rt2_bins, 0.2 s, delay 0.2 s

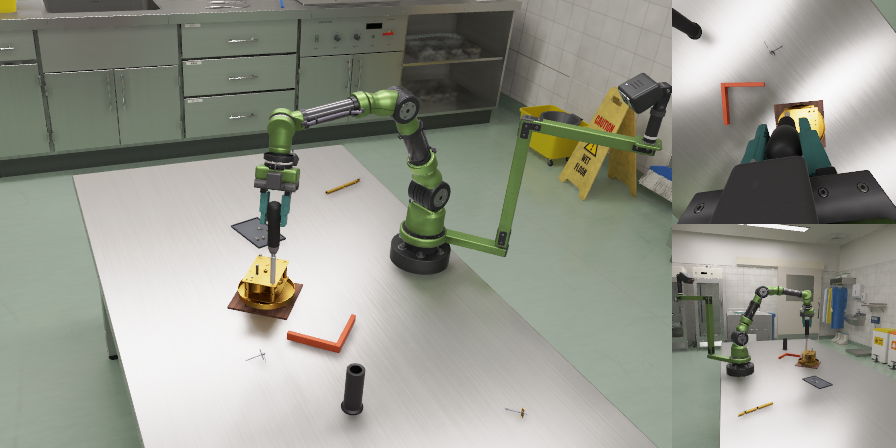R 421 -266 269, 28 7 -96, 22 -97 0, 36. Camera 1715 333 1079, -82 -28 -50, -36 93 7

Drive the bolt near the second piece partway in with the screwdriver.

0 128 128 135 128 128 128 255
